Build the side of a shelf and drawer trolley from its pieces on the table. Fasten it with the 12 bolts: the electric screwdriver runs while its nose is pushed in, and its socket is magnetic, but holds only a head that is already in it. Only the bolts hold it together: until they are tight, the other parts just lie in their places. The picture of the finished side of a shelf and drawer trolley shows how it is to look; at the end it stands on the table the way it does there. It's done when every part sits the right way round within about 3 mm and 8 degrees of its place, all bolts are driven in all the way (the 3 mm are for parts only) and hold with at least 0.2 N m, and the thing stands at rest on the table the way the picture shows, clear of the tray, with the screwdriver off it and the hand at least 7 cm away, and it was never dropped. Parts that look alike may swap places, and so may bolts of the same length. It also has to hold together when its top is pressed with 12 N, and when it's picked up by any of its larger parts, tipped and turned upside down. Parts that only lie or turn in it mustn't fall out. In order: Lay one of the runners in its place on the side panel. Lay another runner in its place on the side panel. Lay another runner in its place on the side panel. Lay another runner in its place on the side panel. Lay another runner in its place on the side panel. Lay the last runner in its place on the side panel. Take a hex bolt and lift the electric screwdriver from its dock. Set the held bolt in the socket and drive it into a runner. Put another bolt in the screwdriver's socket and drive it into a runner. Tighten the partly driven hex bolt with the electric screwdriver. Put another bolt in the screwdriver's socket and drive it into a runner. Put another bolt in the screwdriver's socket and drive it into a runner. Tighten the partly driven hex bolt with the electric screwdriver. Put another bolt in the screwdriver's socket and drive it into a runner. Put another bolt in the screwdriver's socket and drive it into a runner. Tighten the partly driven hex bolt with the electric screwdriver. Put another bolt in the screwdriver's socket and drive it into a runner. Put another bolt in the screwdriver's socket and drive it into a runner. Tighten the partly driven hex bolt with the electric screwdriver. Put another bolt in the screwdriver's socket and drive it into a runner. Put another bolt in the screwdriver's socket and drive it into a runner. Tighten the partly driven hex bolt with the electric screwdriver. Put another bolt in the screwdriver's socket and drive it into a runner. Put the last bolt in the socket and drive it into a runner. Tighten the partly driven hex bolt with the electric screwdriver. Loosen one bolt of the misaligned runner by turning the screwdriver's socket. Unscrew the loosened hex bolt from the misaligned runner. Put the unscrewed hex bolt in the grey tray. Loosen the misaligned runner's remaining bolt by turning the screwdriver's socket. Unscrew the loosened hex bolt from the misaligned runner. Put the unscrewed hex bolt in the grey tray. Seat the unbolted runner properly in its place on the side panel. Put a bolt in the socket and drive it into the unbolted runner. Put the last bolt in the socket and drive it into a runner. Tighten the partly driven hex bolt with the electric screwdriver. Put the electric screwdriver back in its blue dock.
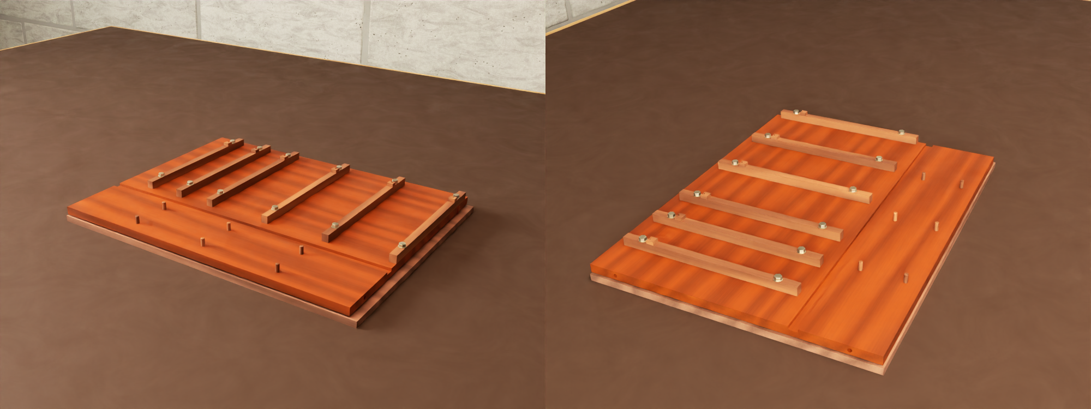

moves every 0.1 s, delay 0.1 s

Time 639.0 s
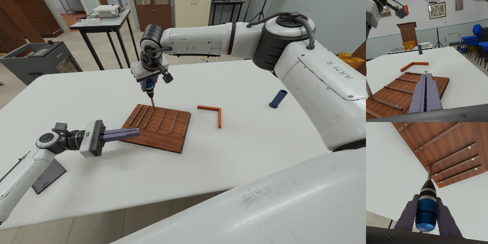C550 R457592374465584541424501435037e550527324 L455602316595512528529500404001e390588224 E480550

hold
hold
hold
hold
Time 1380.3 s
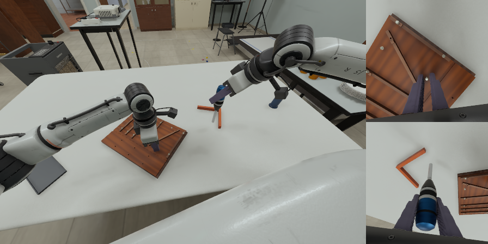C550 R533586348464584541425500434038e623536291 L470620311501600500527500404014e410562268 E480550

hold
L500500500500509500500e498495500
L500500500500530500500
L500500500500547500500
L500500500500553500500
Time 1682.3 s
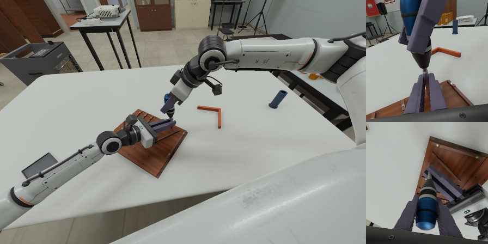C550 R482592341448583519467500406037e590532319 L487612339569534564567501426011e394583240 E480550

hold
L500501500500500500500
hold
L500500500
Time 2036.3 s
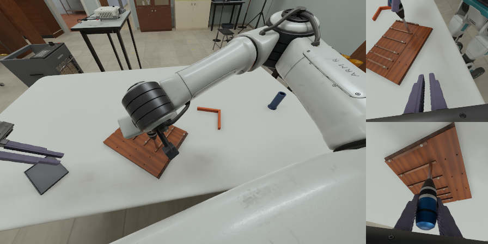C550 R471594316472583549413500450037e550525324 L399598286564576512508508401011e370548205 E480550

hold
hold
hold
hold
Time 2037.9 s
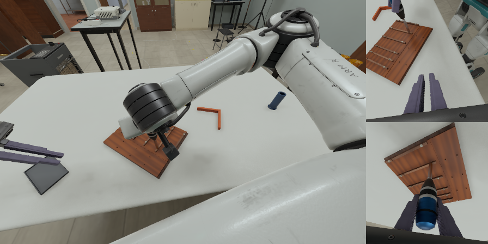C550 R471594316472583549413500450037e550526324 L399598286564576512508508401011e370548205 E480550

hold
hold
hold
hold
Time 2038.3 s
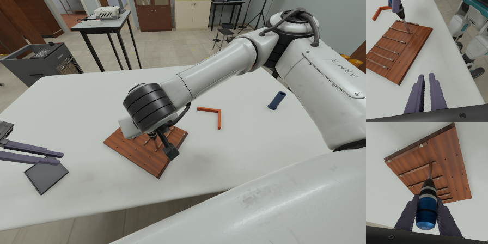C550 R471594316472582549413500450037e550526324 L399598286564576512508508401011e370548205 E480550

hold
hold
hold
hold
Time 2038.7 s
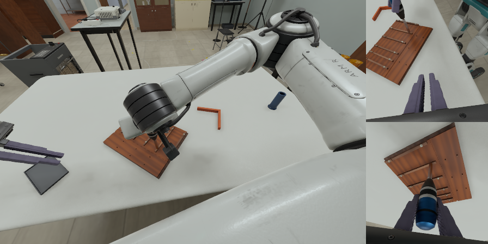C550 R471594316472583549413500450037e550526324 L399598286564576512508508401011e370548205 E480550

hold
hold
hold
hold
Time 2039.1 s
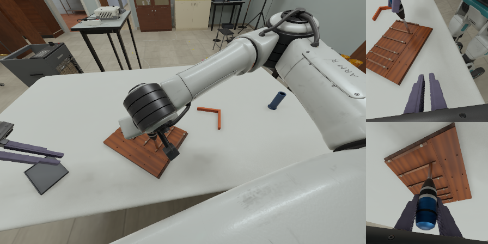C550 R471594316472583549413500450037e550526324 L399598286564576512508508401011e370548205 E480550

hold
hold
hold
hold
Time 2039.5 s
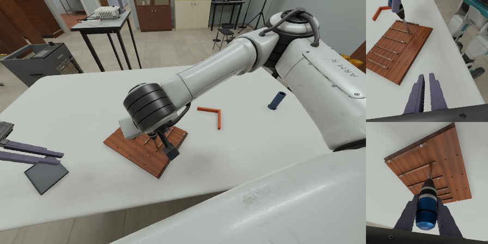C550 R471594316472583549413500450037e550526324 L399598286564576512508508401011e370548205 E480550

hold
hold
hold
hold
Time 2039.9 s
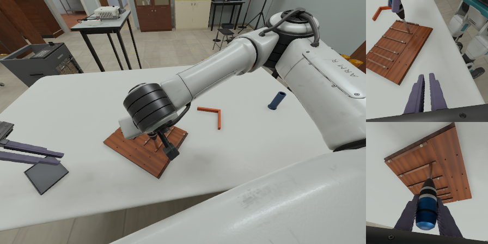C550 R471594316472583549413500450037e550526324 L399598286564576512508508401011e370548205 E480550

hold
hold
hold
hold
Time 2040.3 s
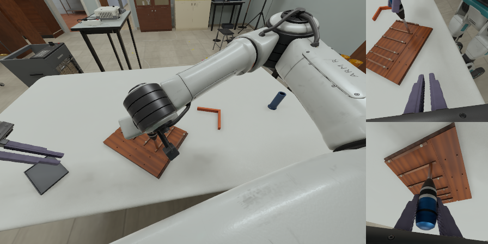C550 R471594316472583549413500450037e550526324 L399598286564576512508508401011e370548205 E480550

hold
hold
hold
hold
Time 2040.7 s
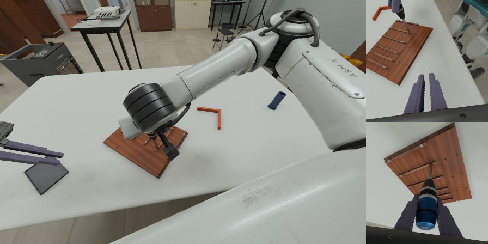C550 R471594316472583549413500450037e550526324 L399598286564576512508508401011e370548205 E480550

hold
hold
hold
hold
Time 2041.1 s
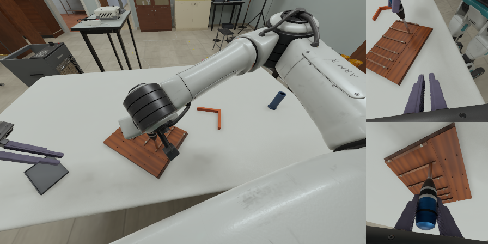C550 R471594316472583549413500450037e550526324 L399598286564576512508508401011e370548205 E480550

hold
hold
hold
hold
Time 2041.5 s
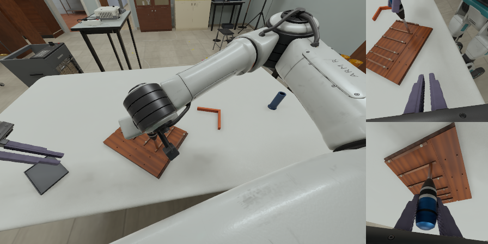C550 R471594316472583549413500450037e550526324 L399598286564576512508508401011e370548205 E480550

hold
hold
hold
hold
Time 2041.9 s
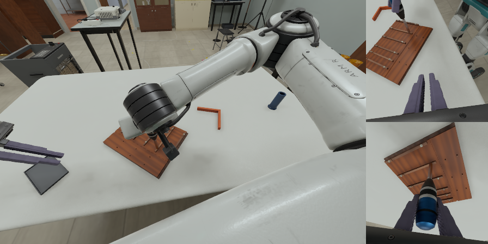C550 R471594316472583549413500450037e550526324 L399598286564576512508508401011e370548205 E480550

hold
hold
hold
hold
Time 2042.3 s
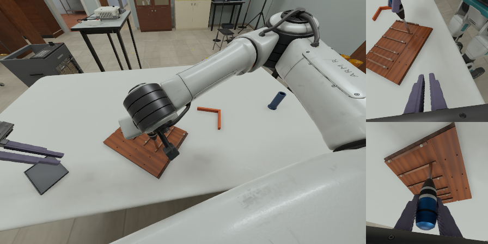C550 R471594316472583549413500450037e550526324 L399598286564576512508508401011e370548205 E480550

hold
hold
hold
hold
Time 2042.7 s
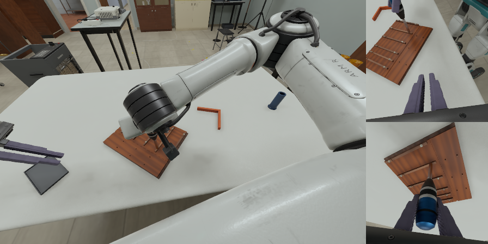C550 R471594316472583549413500450037e550526324 L399598286564576512508508401011e370548205 E480550

hold
hold
hold
hold
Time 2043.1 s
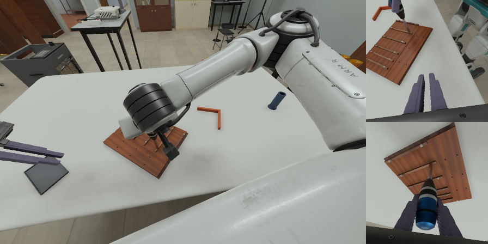C550 R471594316472583549413500450037e550526324 L399598286564576512508508401011e370548205 E480550

hold
hold
R502503501498500500500
R504502505494500502500
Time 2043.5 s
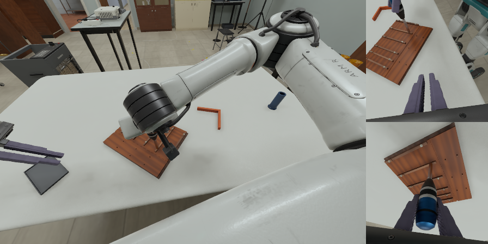C550 R471594316472583549413500450037e550526324 L399598286564576512508508401011e370548205 E480550

R507502509490500504500
R509504512487500506500
R509506513486500507500
R509507512486500506500
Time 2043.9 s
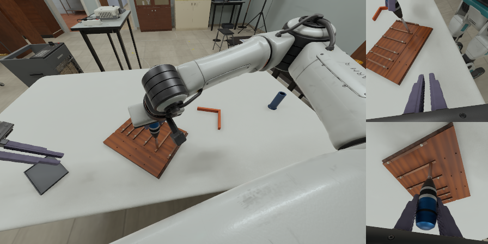C550 R473594320466586538414488451037e563529325 L399598286564576512508508401011e370548205 E480550

R508507511488500506500
R507505510489500505500
R505501507492500504500
R502494503496500501500
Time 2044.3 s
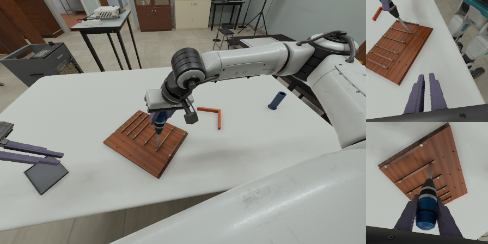C550 R476596326457588521416470455037e577534323 L399598286564576512508508401011e370548205 E480550

R501488502500501499500
R504487508505504497500
R509490514508507494500
R512490518510508492500
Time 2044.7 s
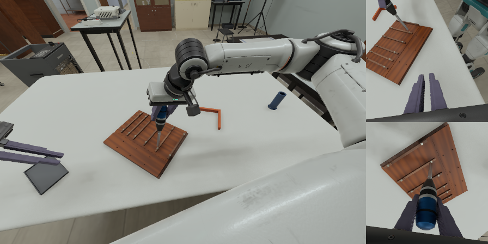C550 R477593328459588522414471457037e578533323 L399598286564576512508508401011e370548205 E480550

R512490520511509491500
R512490520512509491500
R512491519512509492500
R511494517510508493500
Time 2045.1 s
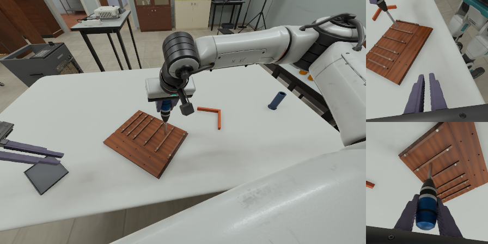C550 R482589337475587542407489466037e571527323 L399598286564576512508508401011e370548205 E480550

R509500513507506495500
R505508507504503497500
R502512502502501499500
hold
